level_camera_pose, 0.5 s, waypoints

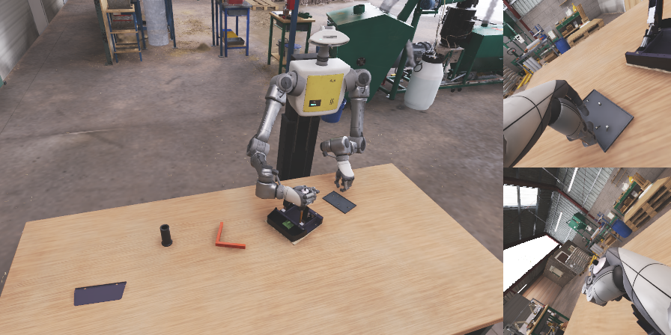R 319 897 1090, 94 -2 35, 35 -3 -94, 0, tips 22 61 116, 21 38 76, 6 37 76, -9 34 69. L 498 1073 1326, -7 100 -2, -38 -1 92, 4, tips 17 -36 122, 18 -66 124, 7 -47 80, -11 -43 71. Base. Camera 1892, 2 58 81, 100 -4 0
R580724522594498535535497406000t500500500i500500500m500500500r500500500 L624768582493600498462499592004t500500500i500500500m500500500r500500500 B500500500

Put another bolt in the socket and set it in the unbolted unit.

Rt501507496i500508485m500509488r498511490 L624771582493600497458499591005t500501500i500501500r500499500
